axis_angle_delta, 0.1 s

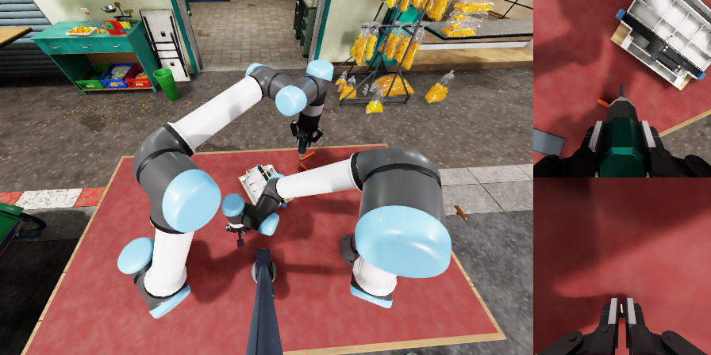R 173 92 34, 0 0 -100, -8 100 0, 6. L 445 -196 318, -2 0 -100, 50 87 -1, 33. Camera -89 -5 852, 56 -4 -83, -6 -100 0

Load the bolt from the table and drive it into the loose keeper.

right position: 0.4 -1.3 0.0; rotation: -0.06 0.00 -1.00 9.0; gripper: 0.7
left position: 0.0 0.0 0.1; gripper: 0.0
